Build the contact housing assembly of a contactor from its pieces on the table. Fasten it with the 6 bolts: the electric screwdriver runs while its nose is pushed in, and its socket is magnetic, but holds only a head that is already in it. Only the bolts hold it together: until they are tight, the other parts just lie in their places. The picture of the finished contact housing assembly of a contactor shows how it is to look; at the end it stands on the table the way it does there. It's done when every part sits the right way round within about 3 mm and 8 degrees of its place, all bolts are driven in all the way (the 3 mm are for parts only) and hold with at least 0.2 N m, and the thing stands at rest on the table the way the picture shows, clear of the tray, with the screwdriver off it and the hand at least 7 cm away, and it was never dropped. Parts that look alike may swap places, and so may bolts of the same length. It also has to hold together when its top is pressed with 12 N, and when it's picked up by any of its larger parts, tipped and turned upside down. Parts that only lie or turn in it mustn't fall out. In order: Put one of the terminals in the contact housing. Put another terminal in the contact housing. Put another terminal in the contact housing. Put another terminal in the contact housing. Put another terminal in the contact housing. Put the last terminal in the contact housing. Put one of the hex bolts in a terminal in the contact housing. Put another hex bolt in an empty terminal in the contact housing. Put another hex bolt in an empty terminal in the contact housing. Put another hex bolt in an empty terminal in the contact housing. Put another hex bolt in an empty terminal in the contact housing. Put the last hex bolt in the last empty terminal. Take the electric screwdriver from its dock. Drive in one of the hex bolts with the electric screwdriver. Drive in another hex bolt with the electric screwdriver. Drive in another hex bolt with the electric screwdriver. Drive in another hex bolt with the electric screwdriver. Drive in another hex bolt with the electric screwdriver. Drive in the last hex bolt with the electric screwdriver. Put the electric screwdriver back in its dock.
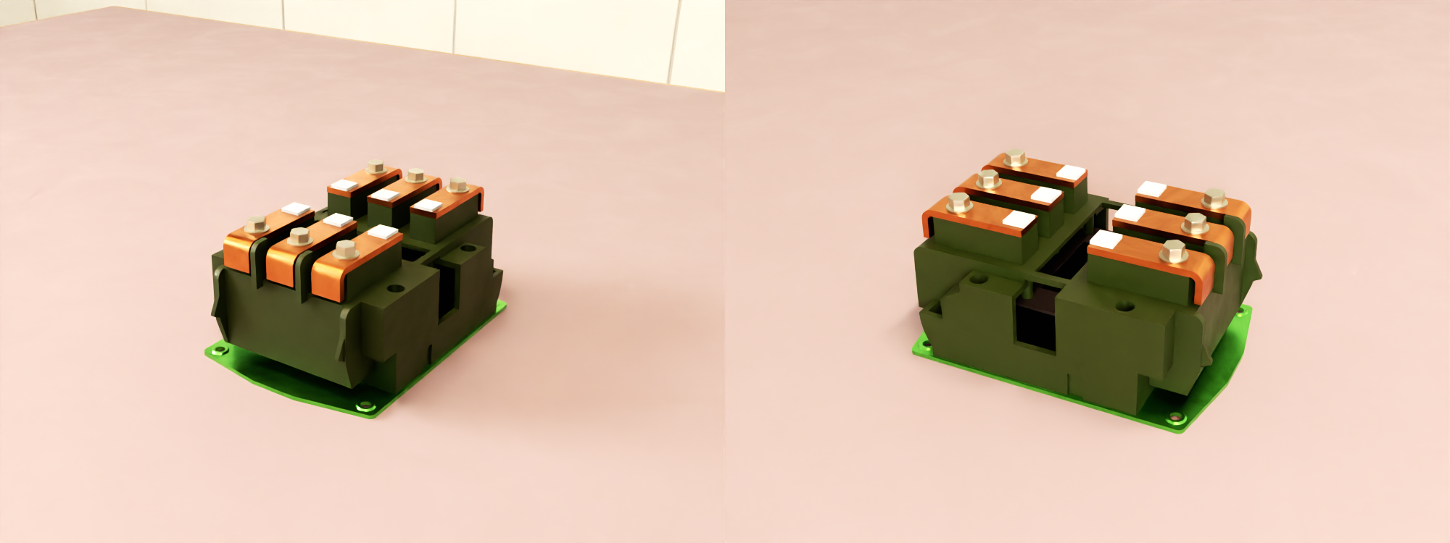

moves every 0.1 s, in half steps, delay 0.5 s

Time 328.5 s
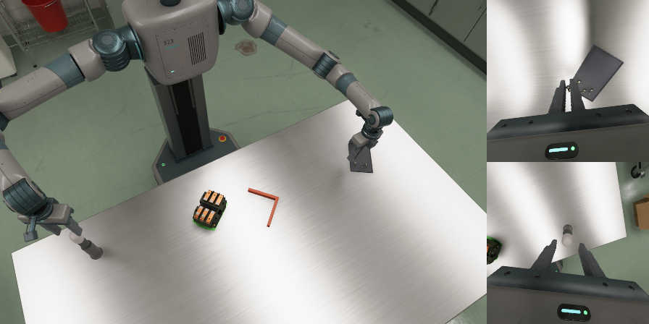C558 R361764347500600501400500502056e307699414 L610809443483599496581516556011e585751522

L377486446509476530500
L376482444509476530500
L376482444509476530500e467522452
L377484442509478530500e472512455
L379484443511478531500
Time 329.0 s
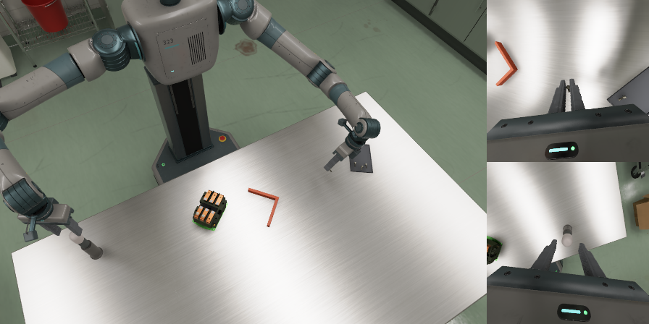C558 R361764347500600501400500502056e307699414 L583807431463593495564530571011e580754514

L378484447511478531500
L378484447513480530500
L377484449513480530500
L378484447515482531500
L379484450516482529500
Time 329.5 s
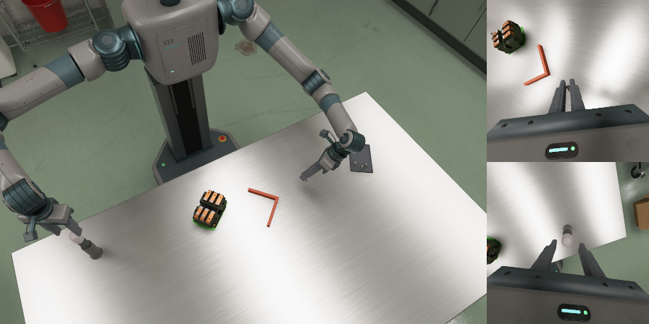C558 R361764347500600501400500502056e307699414 L555803417444583493543535583011e574758504

L380482448516482529500
L381484446516482529500
L382486445518484530500
L382486445518484530500
L382486445519486528500
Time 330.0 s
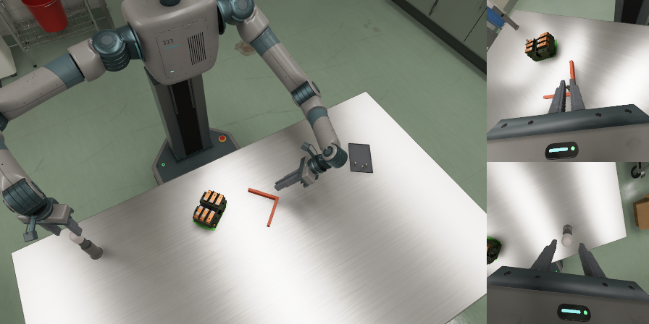C558 R361764347500600501400500502056e307699414 L528800405428569492521533592011e562765494

L381482446519486528500
L381482446520488529500
L383484447520488529500
L383484447520488529500
L386486447520488529500
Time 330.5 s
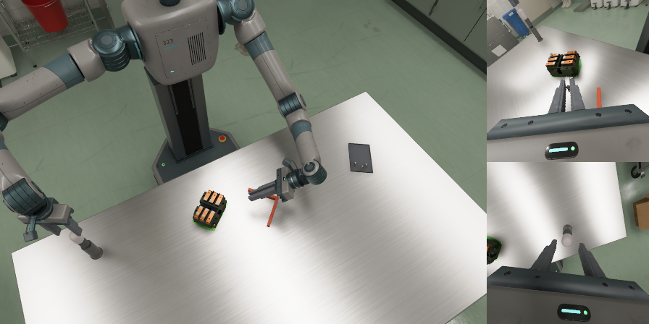C558 R361764347500600501400500502056e307699414 L502797393415552491503522597011e547769483

L407500458516490525500
L436520472511492517500
L468524487
L486514497
hold
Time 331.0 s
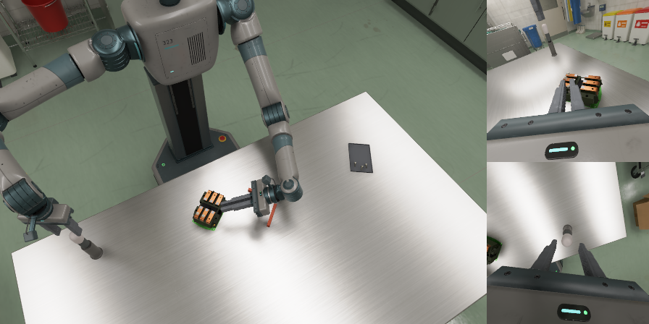C558 R361764347500600501400500502056e307699414 L475794380406533490492505600011e530770472

hold
hold
hold
hold
hold
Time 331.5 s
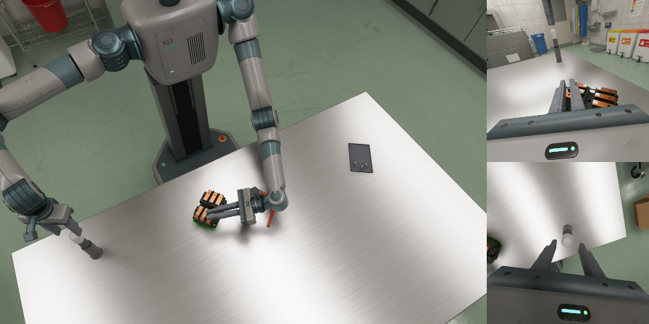C558 R361764347500600501400500502056e307699414 L467798376404526488488499599011e523770468

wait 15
L501498503
L502500501
L503502499499502502500
hold
L502500501499500502500
hold
L503500504
L501500503
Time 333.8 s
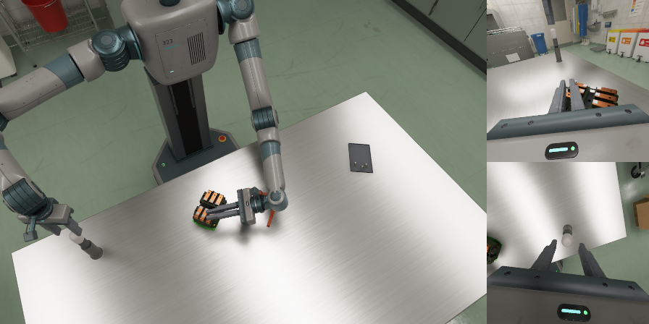C558 R361764347500600501400500502056e307699414 L467798376404526489488499599011e522770468

hold
L501500503
hold
L501500503
hold
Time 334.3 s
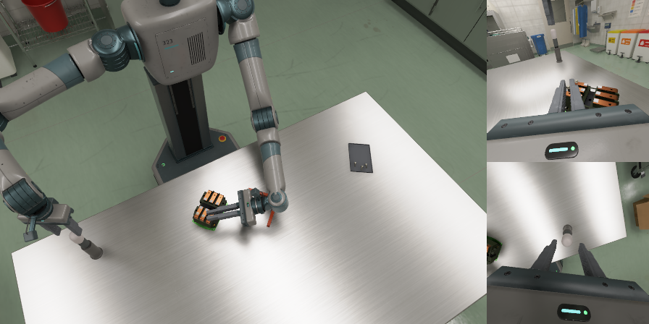C558 R361764347500600501400500502056e307699414 L467799376404525489488500599011e522769467

hold
hold
L501500503
hold
hold
L502498505
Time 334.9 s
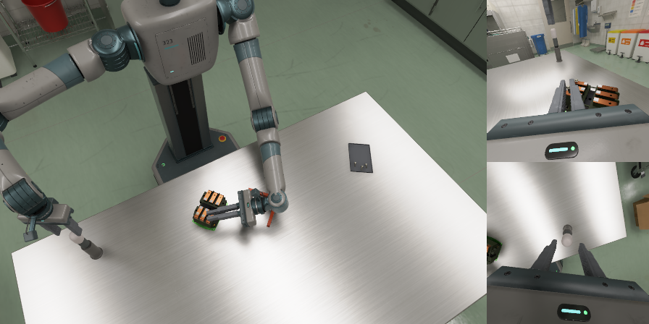C558 R361764347500600501400500502056e307699414 L467799375404525489488500599011e522769467

hold
L500500504
hold
hold
L499500502
hold
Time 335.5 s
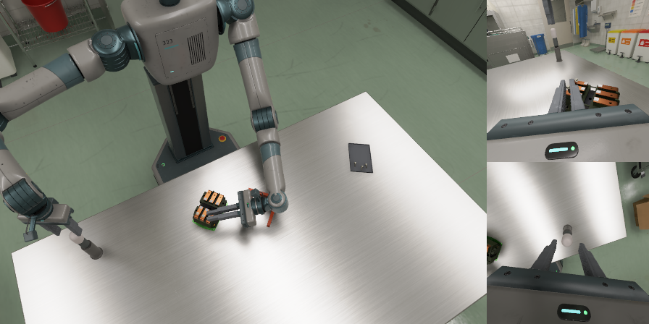C558 R361764347500600501400500502056e307699414 L467800376404525489488500599011e522769467

L502498501
L504498502
L503500504
L499500506
hold
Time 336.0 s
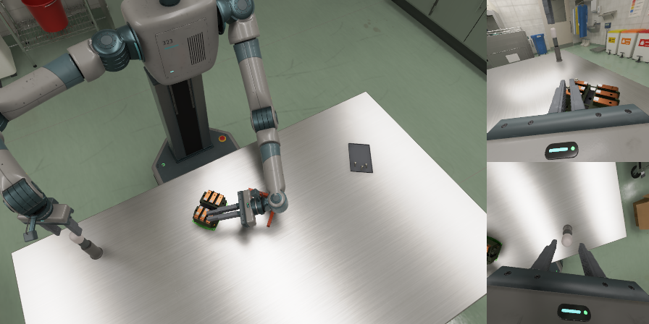C558 R361764347500600501400500502056e307699414 L467800375404525489488500599011e522769467

hold
L501500503
hold
L501500503
hold
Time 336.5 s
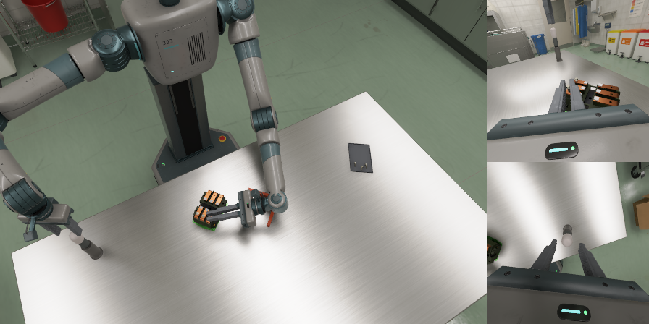C558 R361764347500600501400500502056e307699414 L467800376404525489488500599011e522769467

hold
L501498503
hold
hold
L500498504
hold
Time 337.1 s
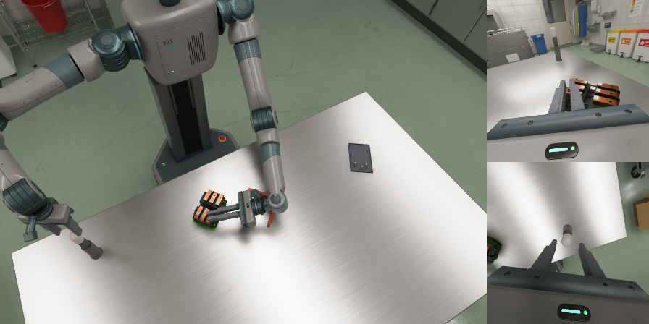C558 R361764347500600501400500502056e307699414 L467801376404525489488500599011e522769467

hold
Le449502486
hold
hold
hold
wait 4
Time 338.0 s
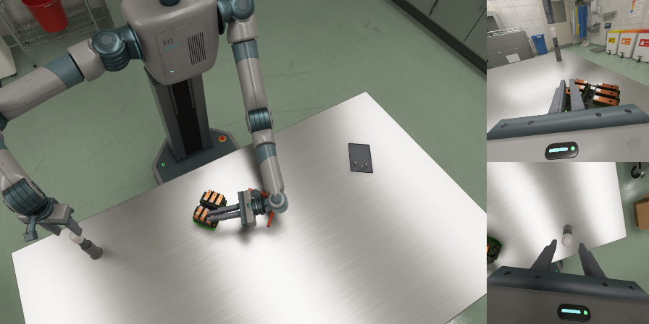C558 R361764347500600501400500502056e307699414 L467801376404525489488500599011e515770466

hold
hold
hold
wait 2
L501498503
L501500503
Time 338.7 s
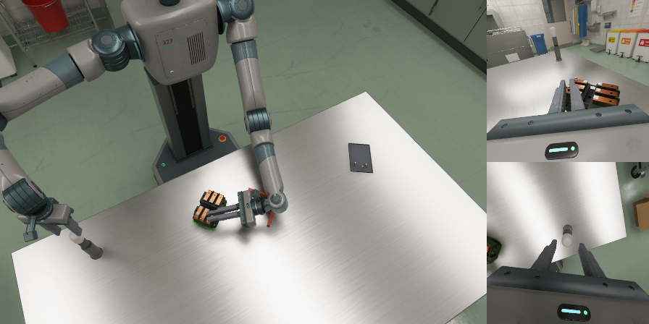C558 R361764347500600501400500502056e307699414 L467801376404525489488500599011e515770466

hold
L501500503
hold
L501500503
hold
L500500504
hold
L500500504
L501500503
hold
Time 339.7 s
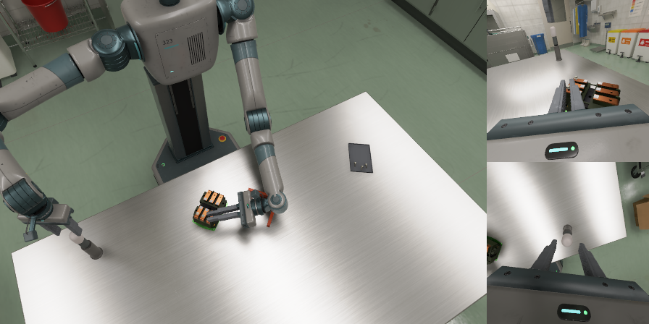C558 R361764347500600501400500502056e307699414 L467802376404525489488500599011e515770466

hold
L501500503
hold
hold
hold
hold
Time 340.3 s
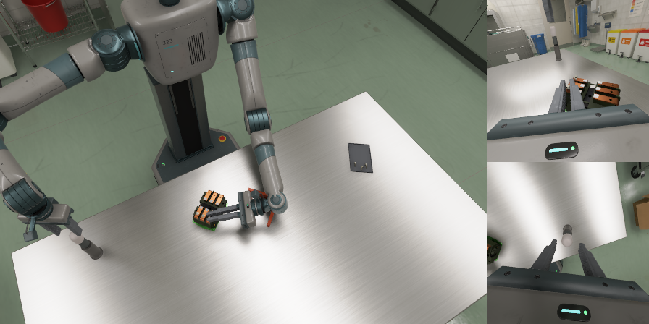C558 R361764347500600501400500502056e307699414 L467802376404525489488500599011e515770466

hold
hold
hold
Le482498490
hold
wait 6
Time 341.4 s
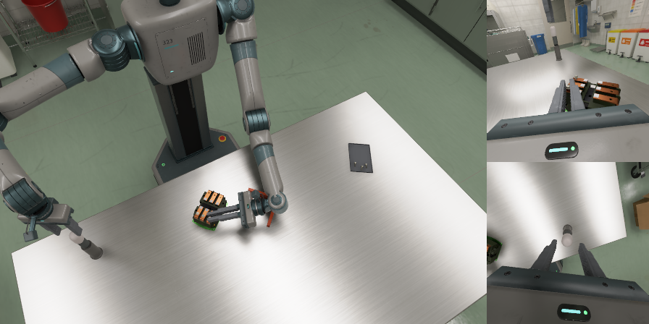C558 R361764347500600501400500502056e307699414 L467802376404525489488500599011e513770465

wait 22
L500500504
L498500504
hold
L498500504
L500500504
hold
hold
hold
hold
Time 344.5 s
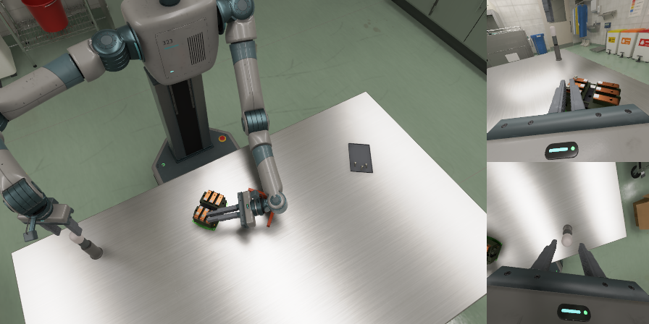C558 R361764347500600501400500502056e307699414 L467803376404525489488500599011e513770465

hold
hold
hold
hold
hold
hold
Le490492490
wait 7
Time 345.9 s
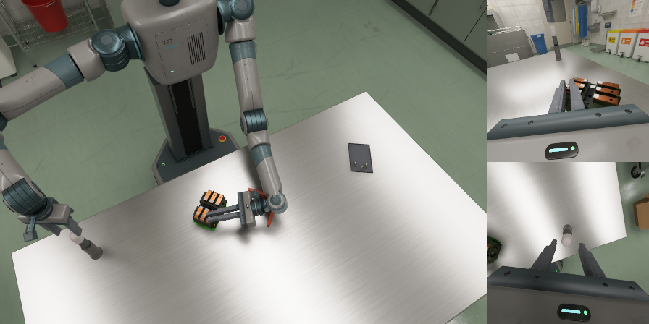C558 R361764347500600501400500502056e307699414 L467803376404525489488500599011e511770465

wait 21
L500500504500500500515
L500500504500500500506
hold
L501494503
hold
hold
hold
hold
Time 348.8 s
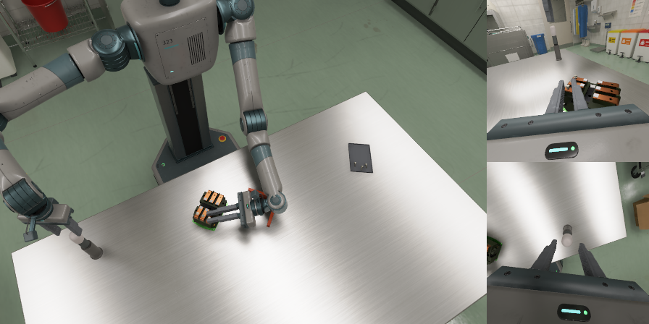C558 R361764347500600501400500502056e307699414 L467803376404525489488500599017e511770465

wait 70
L501496503
L505484503
L513468505498502499500
L528458511496502495500
L544456519490504492500
L569470536484508484500
L592486548474512477500
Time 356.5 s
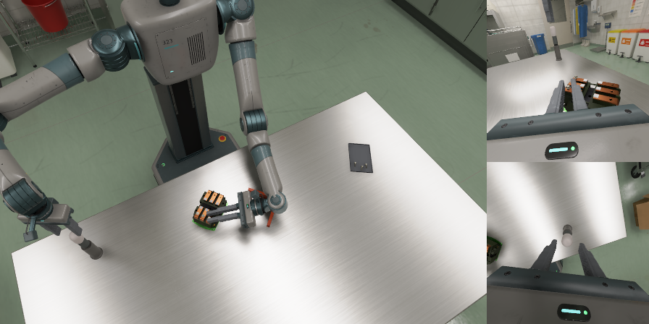C558 R361764347500600501400500502056e307699414 L467802376404525489488500599017e511770465

L609502555468516471500e575508534
L615512556466518470500e593504539
L620516556467518468500e609494546
L620514556467520468500e616486550
L619512558467522468500e614478551
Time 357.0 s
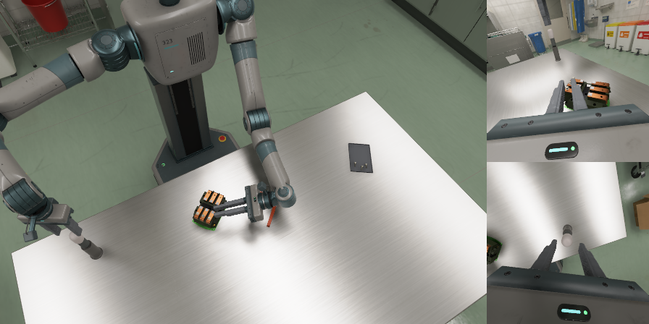C558 R361764347500600501400500502056e307699414 L478795380406533490493510599017e517773469

L616514559469522469500
L616516559470524468500e596470550
L618516560472526469500
L620516559472526469500
L619516558473528470500
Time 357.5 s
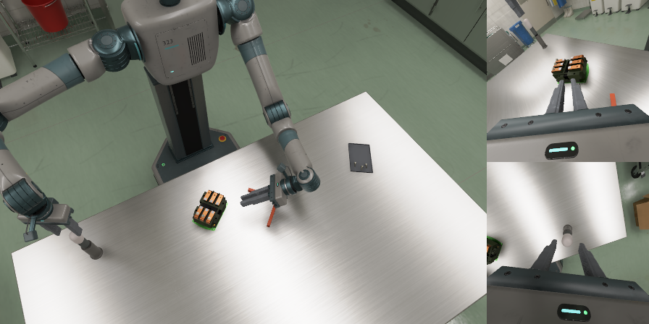C558 R361764347500600501400500502056e307699414 L504798392416553491512534593017e540772480

L619512558474530468500e566468545
L620510559476530469500e578454549
L620508561479532468500
L619510562479532468500
L618512560481534469500
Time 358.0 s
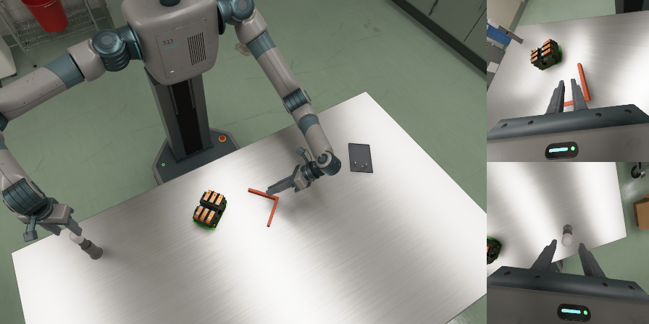C558 R361764347500600501400500502056e307699414 L530802405429570492539548579017e559767492

L620514561481534469500
L620514559483536468500
L620512559485536469500
L620512559488536468500
L623512558488536468500e538462543
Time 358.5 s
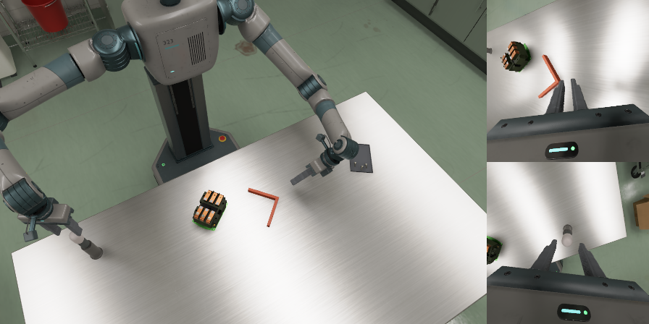C558 R361764347500600501400500502056e307699414 L557805418447584494568547557017e573759504

L620510559489538469500
L620508559492540468500
R501498503 L620510559494540469500
L621510557494540469500
L621512557494540469500
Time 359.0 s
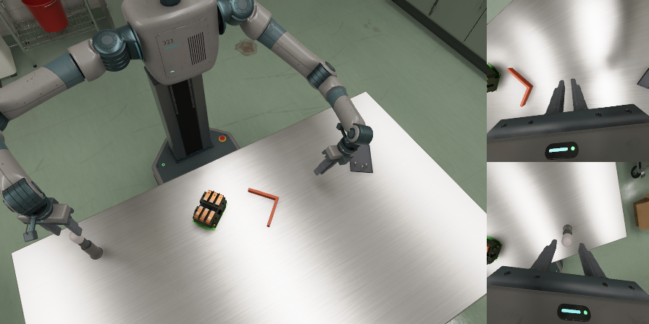C558 R361764347500600501400500502056e307699414 L583808430467594496589533530017e582752515

L614510553494538469500
L590520544497530476500
L561532531498520483500
L532530517
L514516508498504495500
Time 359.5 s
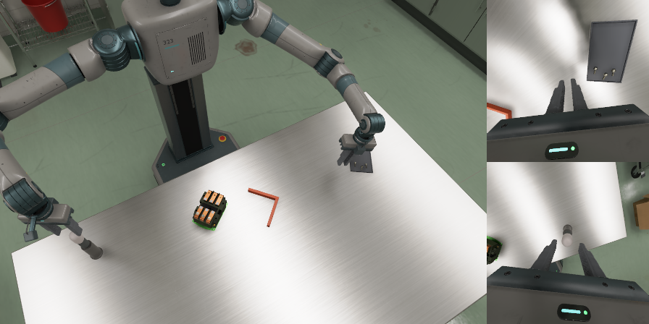C558 R361764347500600501400500502056e307699414 L610811443488599498599512499017e589745524

hold
hold
hold
hold
hold
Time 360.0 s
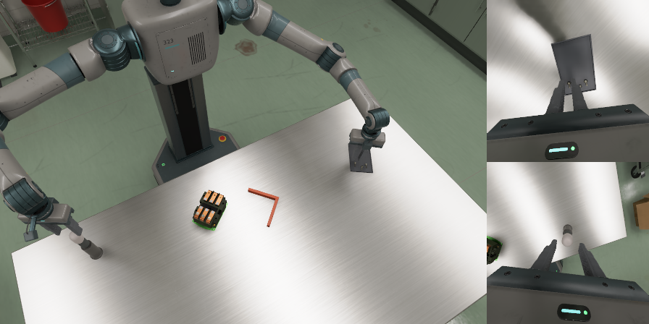C558 R361764347500600501400500502056e307699414 L624816449499600497599500484017e590744529

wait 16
L499502502
L499508502
L499514502500498500500
L499514502
L499514502
L499512502
L499510502
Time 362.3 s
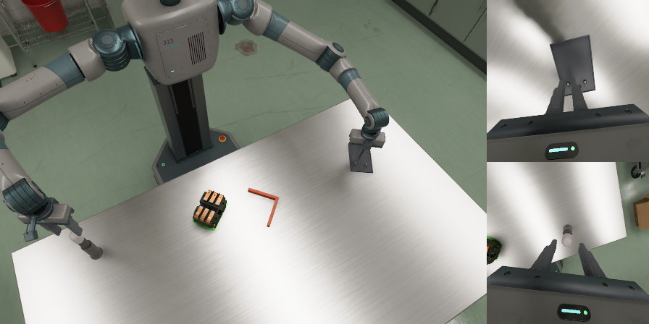C558 R361764347500600501400500502056e307699414 L624816449500600497599499484017e590744529

L499508502
L499506502
L499506502
hold
L499502502499500502483
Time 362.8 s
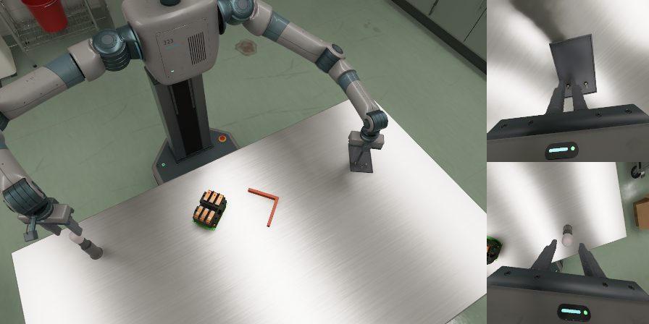C558 R361764347500600501400500502056e307699414 L624820449500600497599499485017e589745528

hold
L502502501500500500500
L501502503
hold
hold
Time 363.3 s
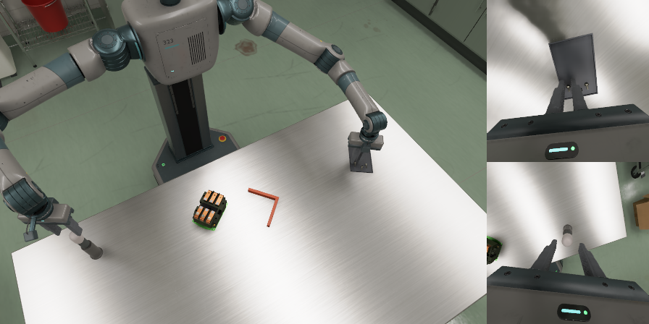C558 R361764347500600501400500502056e307699414 L623821449500600497599499485016e589746528

hold
hold
hold
hold
hold
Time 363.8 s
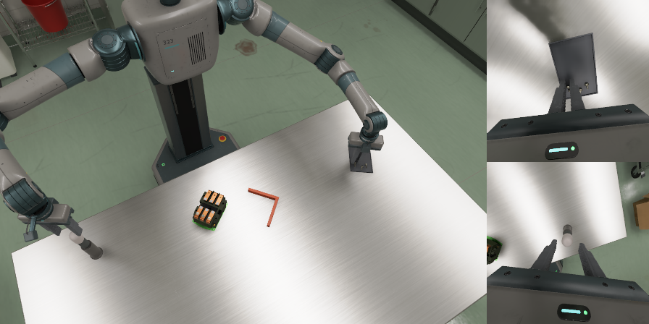C558 R361764347500600501400500502056e307699414 L623821449500600497599500485011e589746528

Le485526490
hold
hold
hold
hold
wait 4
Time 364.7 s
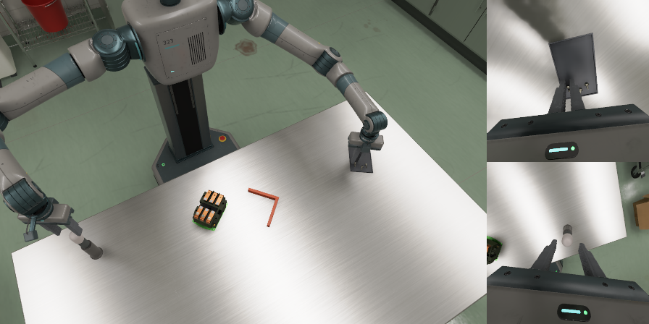C558 R361764347500600501400500502056e307699414 L623821449500600497599500485011e587749528

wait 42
L501496503
L501480503
L496462500499498502500
L483444498500494504500
L463442493501488510500
L430450482504478518500
L401464473504468525500
L383474468504462530500
L376476469506460531500
L374476468506462531500
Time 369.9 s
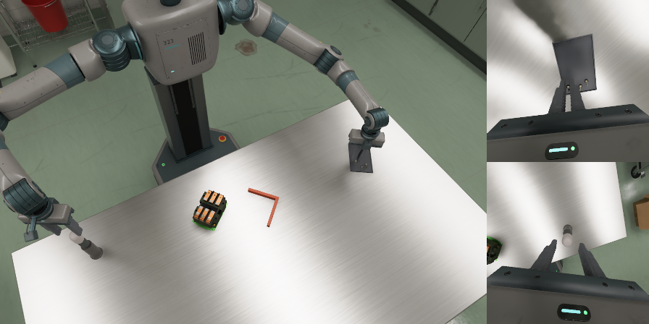C558 R361764347500600501400500502056e307699414 L621813448498600497599502488011e588747528

L372472467508462532500e485516473
L375472466510462533500e494502478
L375470466510462533500e498494478
L378474465511462534500
L378476465513462534500
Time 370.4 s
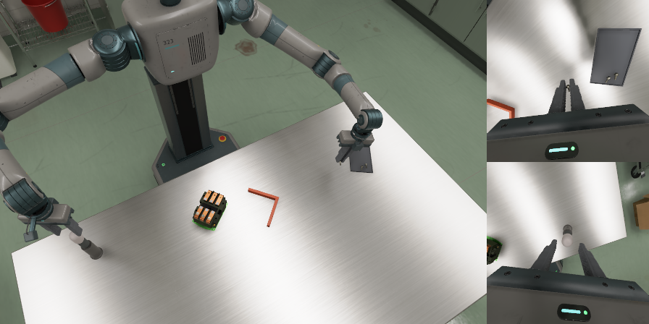C558 R361764347500600501400500502056e307699414 L597806441479598497596522516011e585751524

L378476465516464534500
L376476464517464532500
L376474464519466533500
L375476466520466534500
L376480469520468534500
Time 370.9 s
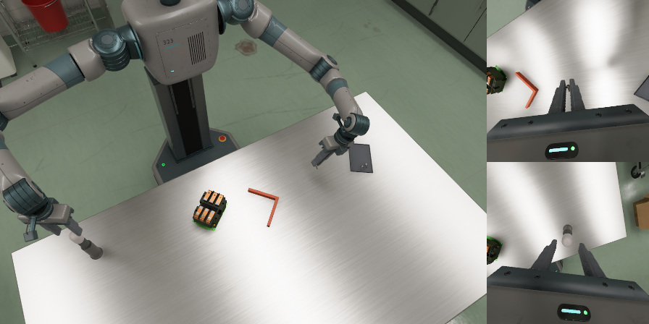C558 R361764347500600501400500502056e307699414 L569801433457590495580540545011e582753519

L376486469523468533500
L377488467523470533500
L378492465526472532500
L378494465527472533500
L380494466527474533500
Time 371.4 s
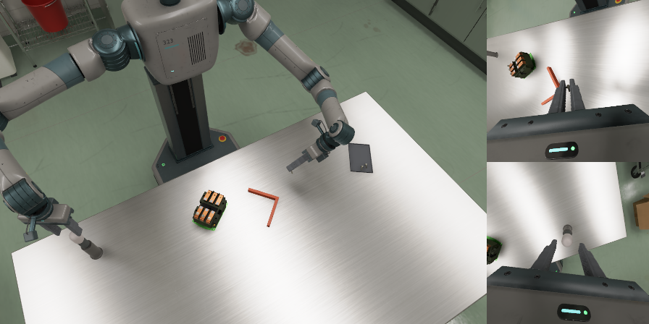C558 R361764347500600501400500502056e307699414 L541796425438578493553548570011e574762512

L379494471529476534500
L379492471530476532500
L379494471530478532500
L379494471532480533500
L381496472532482533500
